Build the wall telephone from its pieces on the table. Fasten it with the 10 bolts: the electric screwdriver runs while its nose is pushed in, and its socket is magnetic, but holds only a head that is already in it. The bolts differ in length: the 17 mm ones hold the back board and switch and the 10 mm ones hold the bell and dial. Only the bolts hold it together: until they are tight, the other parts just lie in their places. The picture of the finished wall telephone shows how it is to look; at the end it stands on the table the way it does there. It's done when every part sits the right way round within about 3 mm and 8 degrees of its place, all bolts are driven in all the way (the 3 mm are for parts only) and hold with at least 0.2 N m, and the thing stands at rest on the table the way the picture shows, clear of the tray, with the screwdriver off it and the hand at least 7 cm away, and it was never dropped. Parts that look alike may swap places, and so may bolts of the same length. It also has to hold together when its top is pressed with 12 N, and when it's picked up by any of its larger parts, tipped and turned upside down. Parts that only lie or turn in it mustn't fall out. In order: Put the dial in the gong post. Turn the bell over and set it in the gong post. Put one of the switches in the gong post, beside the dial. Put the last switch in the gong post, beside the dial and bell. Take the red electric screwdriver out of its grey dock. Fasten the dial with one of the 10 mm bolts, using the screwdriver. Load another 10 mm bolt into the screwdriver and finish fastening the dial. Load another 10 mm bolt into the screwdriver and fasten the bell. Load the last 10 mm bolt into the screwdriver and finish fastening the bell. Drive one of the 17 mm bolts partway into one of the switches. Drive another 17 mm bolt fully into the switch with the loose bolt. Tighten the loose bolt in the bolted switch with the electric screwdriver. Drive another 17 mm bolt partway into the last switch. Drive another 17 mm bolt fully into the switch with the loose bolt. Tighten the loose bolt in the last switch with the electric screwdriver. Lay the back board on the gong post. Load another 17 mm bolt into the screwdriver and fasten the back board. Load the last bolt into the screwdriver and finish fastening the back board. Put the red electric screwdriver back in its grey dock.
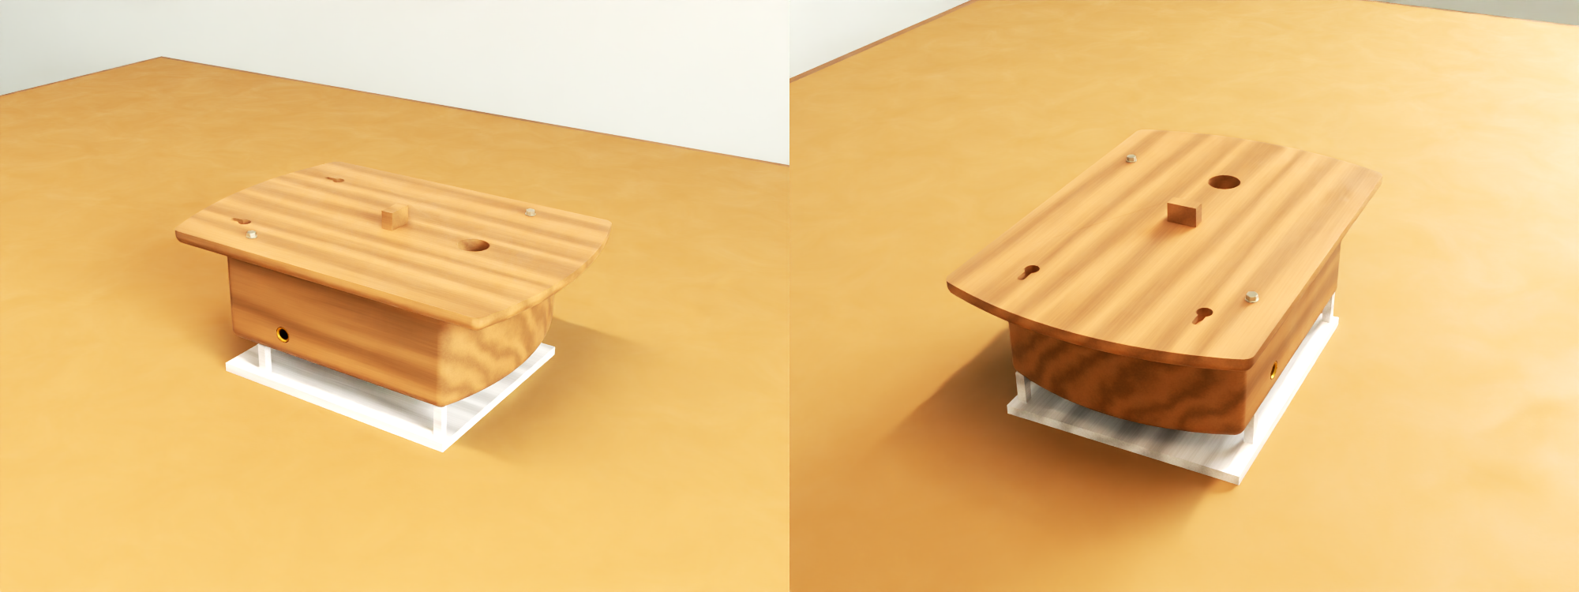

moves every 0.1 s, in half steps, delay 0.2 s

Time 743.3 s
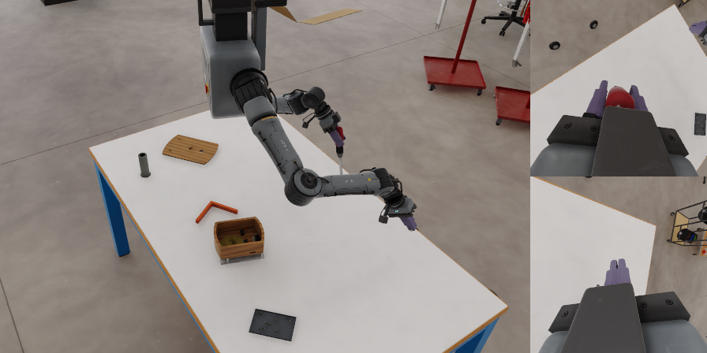C540 R647826572558580485563444446002e540758546 L586798661557578475476486404040e496799728

R514496507
R503498501499502498500
hold
R500500500
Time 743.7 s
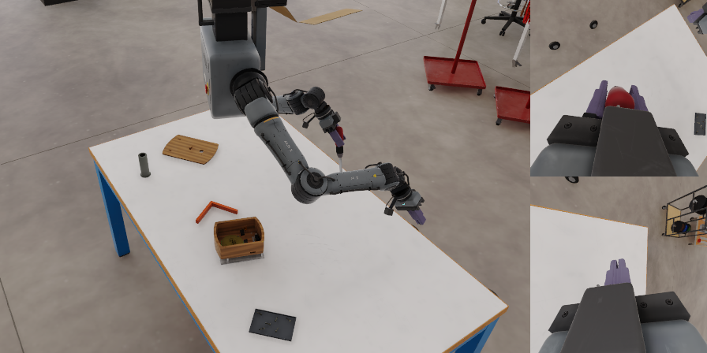C540 R653824575560578481556442441002e542760549 L586798661557578474476486404040e496799728

hold
hold
hold
B498499500
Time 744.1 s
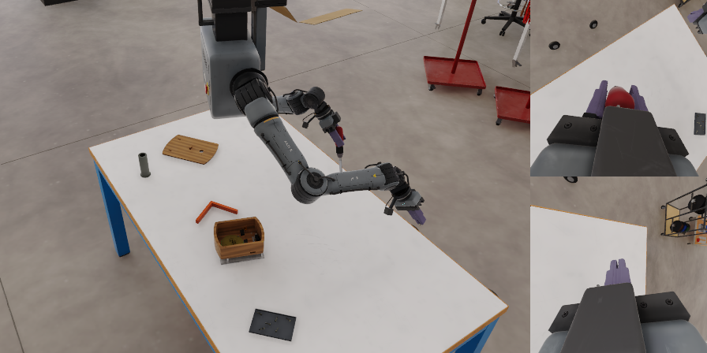C540 R653824575560577480556441441002e542760549 L586798661557578474476486404040e496799728

B492496498
B484492496
B474488494
B466483492
